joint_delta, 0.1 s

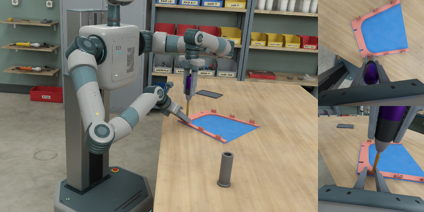R joints 46 31 -70 134 -139 61 21, 447 80 28, 25 75 -61, 95 -32 0, 28. L joints 89 26 -73 125 -82 105 -9, 456 79 166, 1 2 -100, 95 -32 0, 34. Torso joints 585. Base. Camera 1167 -1331 632, -50 80 -33, 84 54 6

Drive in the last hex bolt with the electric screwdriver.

R511498503505511510506472 L548508486505540478505466 T490 B500500500
